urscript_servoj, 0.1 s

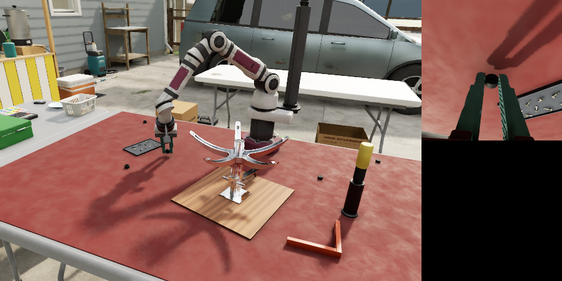R joints 40 51 92 -46 60 120, 249 -327 28, -38 -18 -91, 44 -90 -1, 18. Camera 1217 218 557, -86 -32 -40, -36 93 3
servoj([0.6912, 0.8924, 1.6105, -0.7949, 1.0519, 2.0869])
rq_move(199)

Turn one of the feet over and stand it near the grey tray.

servoj([0.6912, 0.9097, 1.6070, -0.7959, 1.0372, 2.1001])
rq_move(217)
